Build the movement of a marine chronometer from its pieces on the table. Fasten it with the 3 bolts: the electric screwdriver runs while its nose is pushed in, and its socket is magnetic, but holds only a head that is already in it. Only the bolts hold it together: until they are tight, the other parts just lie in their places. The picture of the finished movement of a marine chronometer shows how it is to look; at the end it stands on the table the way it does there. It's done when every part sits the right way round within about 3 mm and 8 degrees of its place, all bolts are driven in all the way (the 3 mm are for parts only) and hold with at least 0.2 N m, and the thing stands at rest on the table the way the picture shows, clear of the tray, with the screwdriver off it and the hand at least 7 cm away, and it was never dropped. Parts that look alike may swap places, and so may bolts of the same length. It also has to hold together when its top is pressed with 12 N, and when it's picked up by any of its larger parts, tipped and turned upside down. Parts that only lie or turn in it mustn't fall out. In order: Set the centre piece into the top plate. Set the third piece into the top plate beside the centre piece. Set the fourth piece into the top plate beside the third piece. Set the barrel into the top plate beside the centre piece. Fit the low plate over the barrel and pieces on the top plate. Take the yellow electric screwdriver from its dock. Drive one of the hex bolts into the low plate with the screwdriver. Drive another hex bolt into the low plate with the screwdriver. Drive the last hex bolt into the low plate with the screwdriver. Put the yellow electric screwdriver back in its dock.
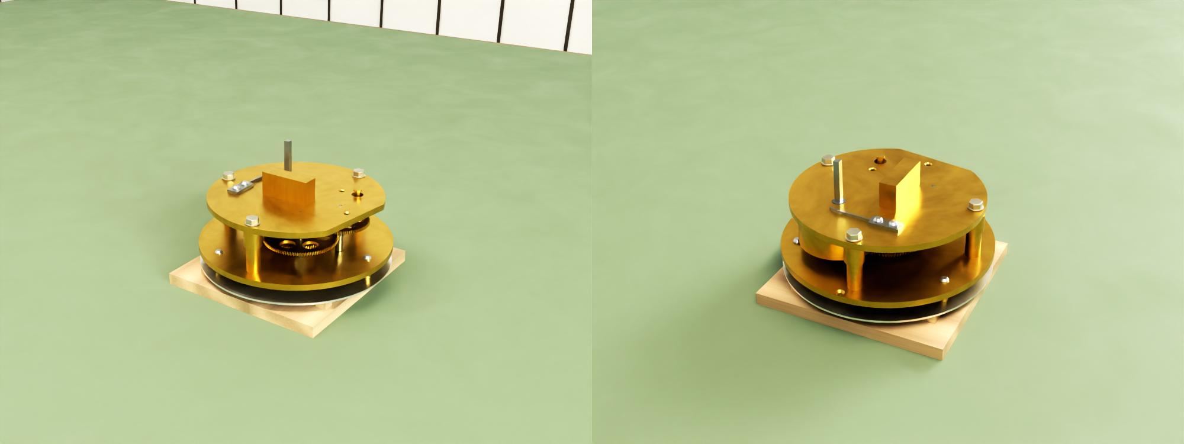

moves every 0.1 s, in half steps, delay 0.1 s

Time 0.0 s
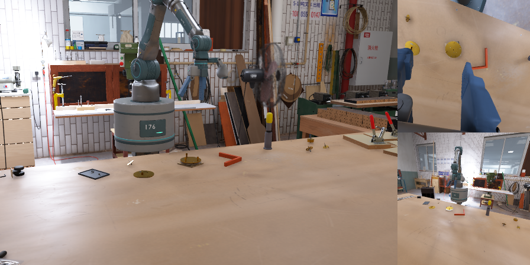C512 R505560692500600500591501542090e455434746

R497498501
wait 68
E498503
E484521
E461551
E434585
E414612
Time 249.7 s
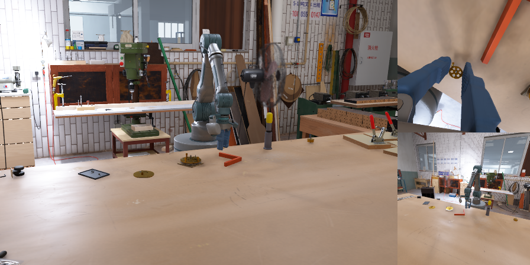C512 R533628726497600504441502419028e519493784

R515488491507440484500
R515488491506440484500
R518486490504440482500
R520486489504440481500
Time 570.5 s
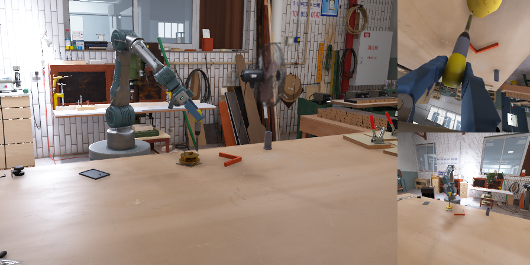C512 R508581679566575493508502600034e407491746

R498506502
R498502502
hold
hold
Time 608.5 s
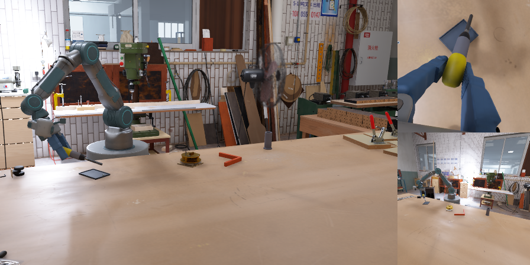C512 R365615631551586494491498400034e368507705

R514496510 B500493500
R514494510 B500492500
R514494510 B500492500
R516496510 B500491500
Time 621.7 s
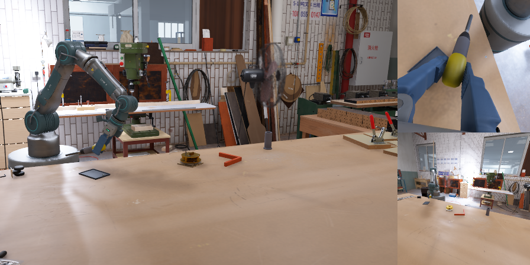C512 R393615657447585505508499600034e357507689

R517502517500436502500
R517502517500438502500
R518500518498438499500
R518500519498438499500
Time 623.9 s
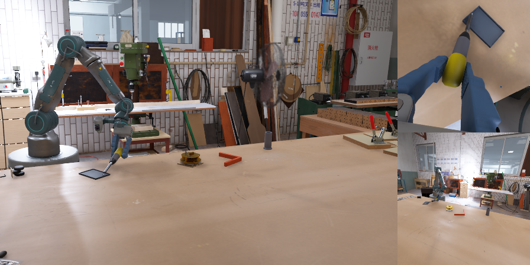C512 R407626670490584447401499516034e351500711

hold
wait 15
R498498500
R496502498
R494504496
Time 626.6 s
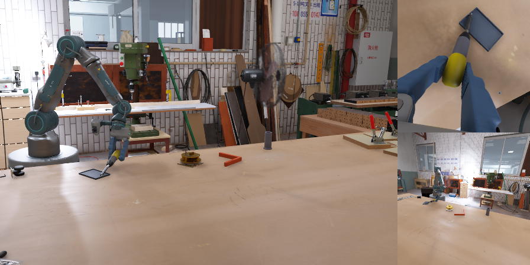C512 R404628666490584446401499515034e351500709

R501498484500512500500
R507498487500514500500
R511496489500514500500
R509496489500510500500
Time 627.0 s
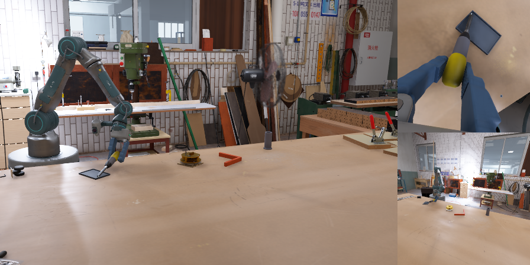C512 R405628662486584447403498524034e353501707

R507496491500506498500
R503498495500502498500
R499498496
R497500496
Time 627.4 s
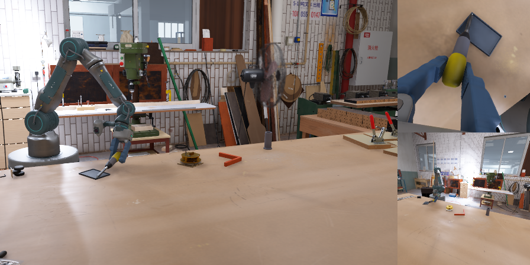C512 R406628660483583447404498528034e355502706

R497500494
R496500493
R496500493
R498502492
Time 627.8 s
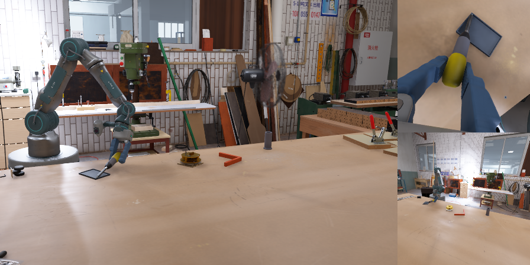C512 R406628660483583448404498528034e356503706

R499502492
hold
R497500494
R497500494
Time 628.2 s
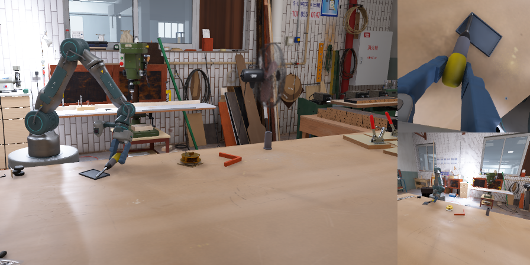C512 R406629659483583447404498529034e356503705

hold
hold
hold
hold
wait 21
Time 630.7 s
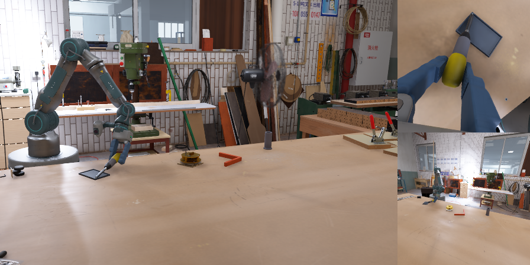C512 R406629659483583447404498528034e356503705

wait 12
R498498498
R498498500
R498496502
R499494504
R499490506
R500486510
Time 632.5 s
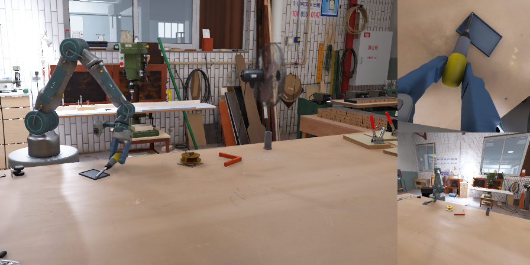C512 R406629659483584448404498528034e356503705

R498478511
R498474509
R497472505
R496476503
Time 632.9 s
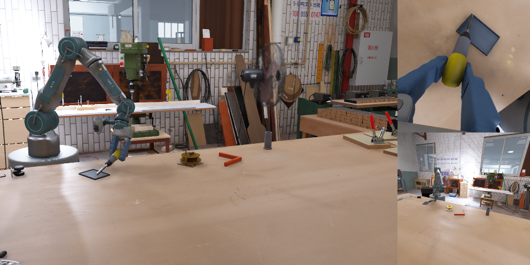C512 R406625661484584448404498527034e353501707

R498480502
R498484502
hold
hold
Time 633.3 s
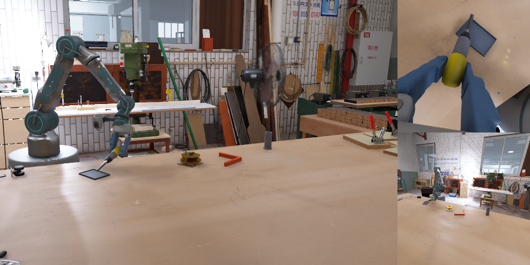C512 R406622661484584448404498527034e351500707

hold
hold
R498496500
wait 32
R498490500
R498482500
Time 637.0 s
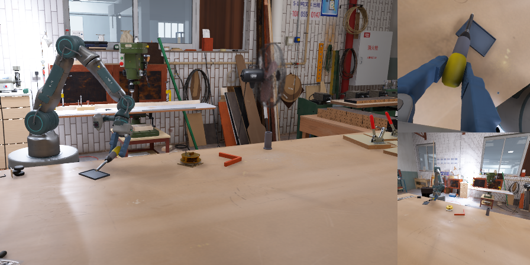C512 R406621661484584448404498527034e351500707

R496468503
R496454503
R496440503
R498428502
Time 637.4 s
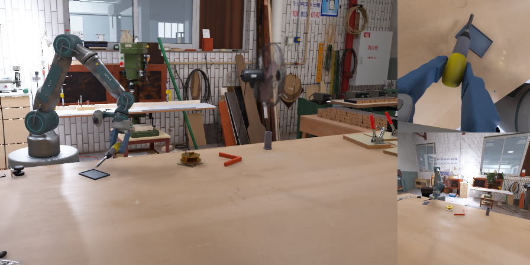C512 R406616661484584448404498527034e347498708

R498426500
R500432500
R500446498
R498460500
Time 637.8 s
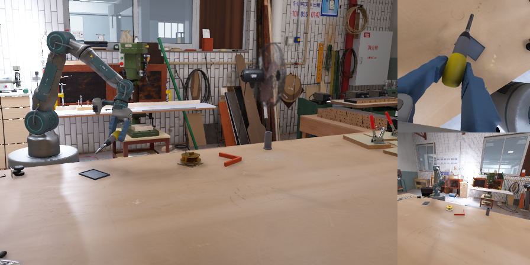C512 R406602661484584448404499527034e339495710

R498476500
R498488500
hold
hold
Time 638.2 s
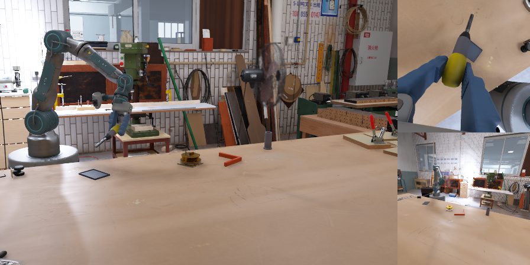C512 R406596661484584448404498528034e336494710

hold
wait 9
B500503500
B500511500
B500521500
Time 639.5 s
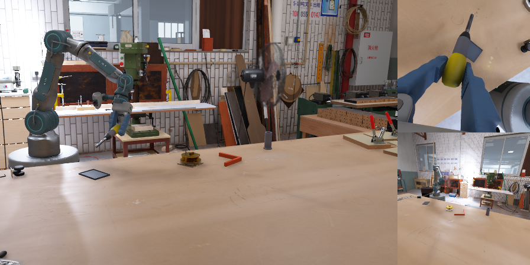C512 R407596661484584448404499528034e337494710

B500532500
B500542500
B500550500
B500557500
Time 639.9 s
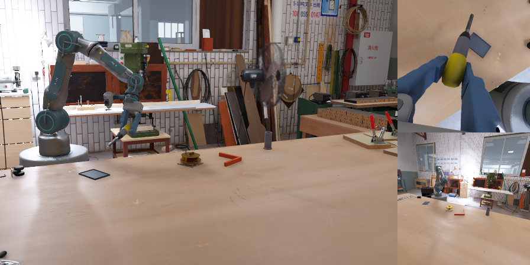C512 R420597668484584448404498527034e348494715

B500563500
B500567500
B500569500
B500569500
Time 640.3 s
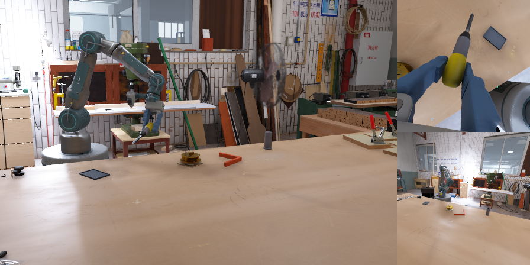C512 R445597679484584448404498528034e372494726

B500567500
B500564500
B500559500
B500552500
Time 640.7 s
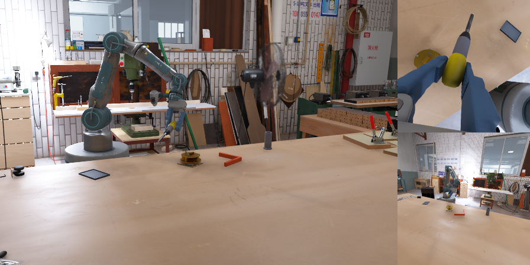C512 R471597691484584448404498528034e398494738

B500544500
B500535500
B500525500
B500514500
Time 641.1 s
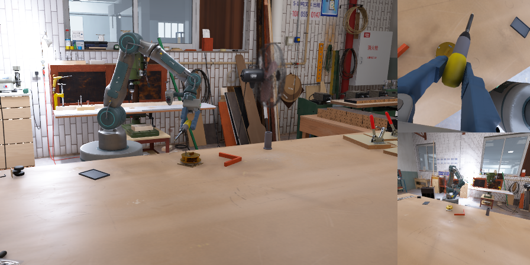C512 R487597698483584448404498528034e415494746

hold
hold
hold
hold
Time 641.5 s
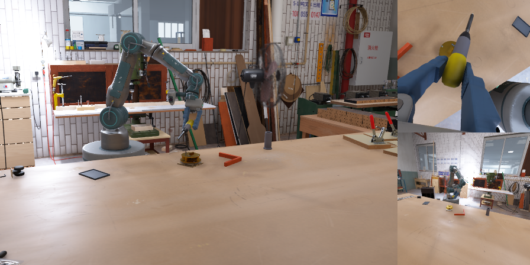C512 R488596699484584448404498528034e419494748

hold
hold
hold
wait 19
R498492498506500499500
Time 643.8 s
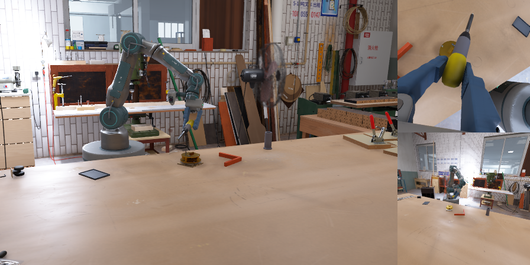C512 R489597699484584448404498528034e419494748

R499486494511500496500
R498478486523500492500
R496474482533498489500
R495468475542498487500
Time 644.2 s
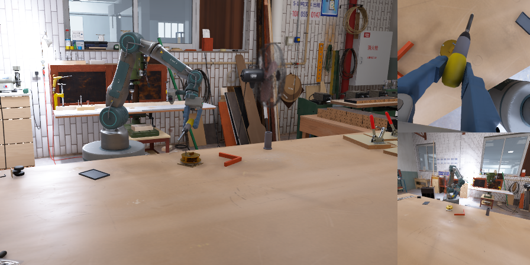C512 R489595697486589456404498527034e416493746

R496464472548500485500
R499462467554500484500
R500462467555498483500
R498464467555498482500
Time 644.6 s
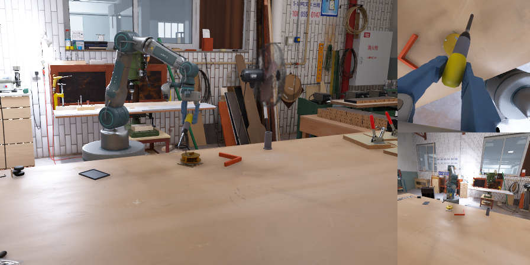C512 R488588691496600491403498526034e412493740

R496464468555498482500
R496464468555498482500
R496466468555498482500
R495474470550498486500
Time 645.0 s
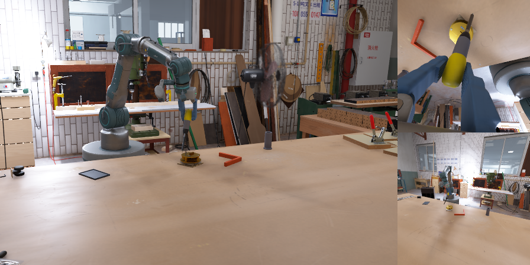C512 R488581684509594533403501524034e416497727

R496484474544498487500
R496498483533498490500
R495508487521500493500
R497514495510500498500
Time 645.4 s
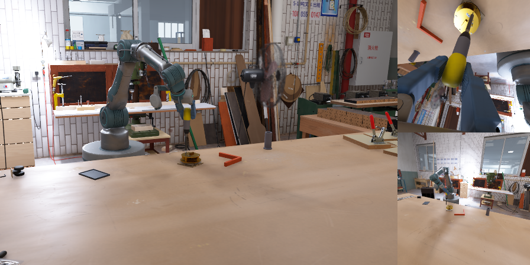C512 R488579678517577562403503523034e421504711

R498516500504500499500
R499510502
R496504501
hold
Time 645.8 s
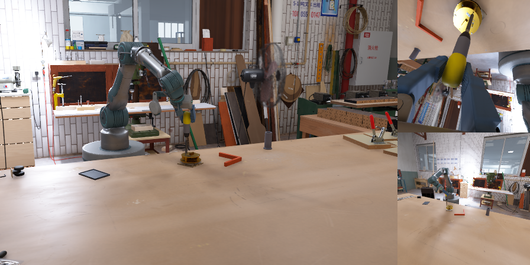C512 R487582678518573566403503523034e422506708

hold
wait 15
R498498500
hold
R498498500
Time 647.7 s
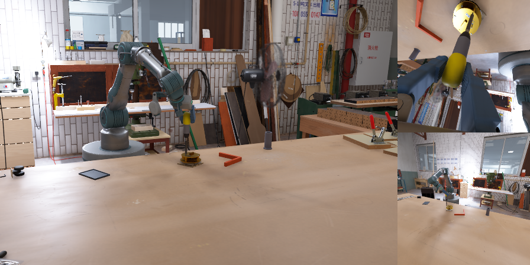C512 R487582677518574565403503523034e422506708

R499498502
hold
R498498500
R496498501
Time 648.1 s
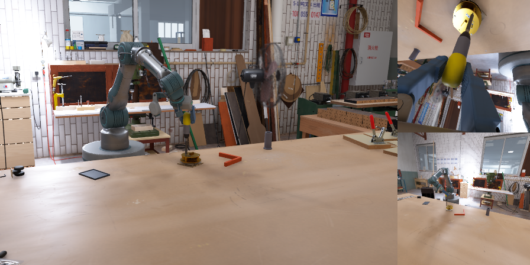C512 R487583678518574565403503523034e422506708

R496500501
R498498500
hold
R500498500
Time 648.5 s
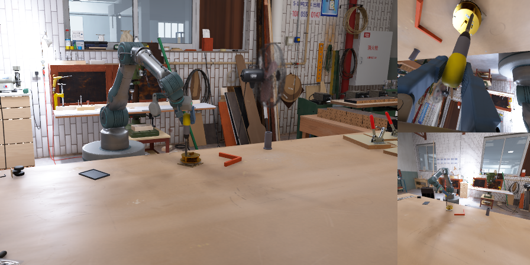C512 R487583678518574565403503523034e422507708

hold
R499498502
R497498503
R497498503
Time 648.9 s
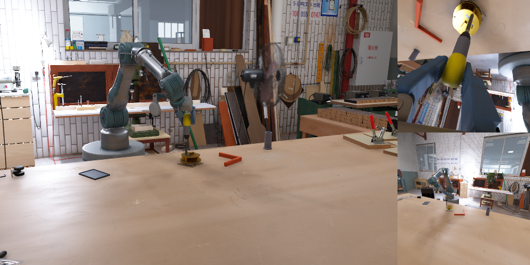C512 R488584677518574565403503523034e423507708

R496498501
hold
R496498499
R498498499
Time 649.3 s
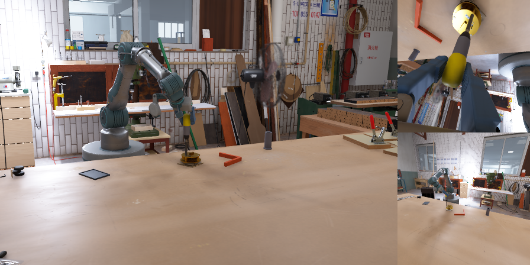C512 R487584678518574565403503523034e422507708

hold
R500498500
R500498502
R499498502
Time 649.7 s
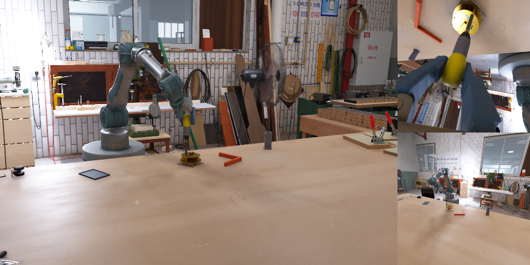C512 R487584677518573566403503523034e423507707

hold
hold
R496498501
hold
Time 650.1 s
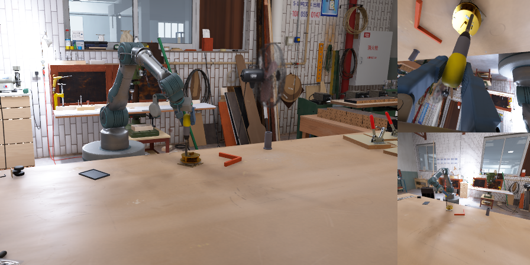C512 R487584677518574565403503523034e423507708

hold
hold
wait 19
R498502500
hold
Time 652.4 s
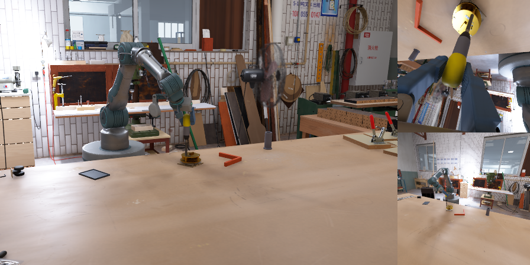C512 R487584677518573565403503523034e422507708

R498502500
R499504502
hold
hold
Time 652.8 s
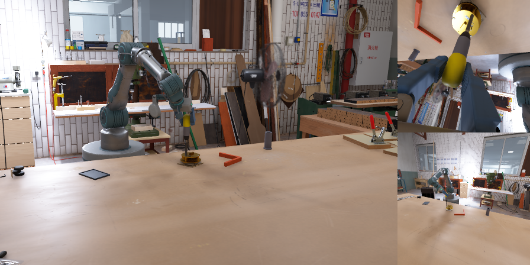C512 R487585677518573565403503523034e423507707

hold
R498504500
hold
hold
